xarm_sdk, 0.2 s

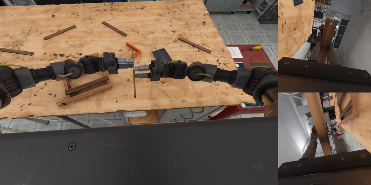R 448 -8 172, 0 100 0, 1 0 -100, 48. L 505 11 172, 0 -100 0, -1 0 100, 26. Base. Camera 112 -4 643, 44 -3 -90, -6 -100 0
right.set_servo_cartesian([447.8, -8.2, 171.7, -89.9, -0.5, 0.2])
right.set_gripper_position(368)
left.set_servo_cartesian([504.5, 10.8, 172.4, 90.2, -0.4, -0.2])
left.set_gripper_position(199)
base.move(0.0, 0.0, 0.0)

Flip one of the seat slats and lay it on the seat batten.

right.set_servo_cartesian([447.8, -8.1, 171.7, -89.9, -0.4, 0.2])
right.set_gripper_position(409)
left.set_servo_cartesian([504.5, 10.8, 172.4, 90.1, -0.4, -0.2])
left.set_gripper_position(113)
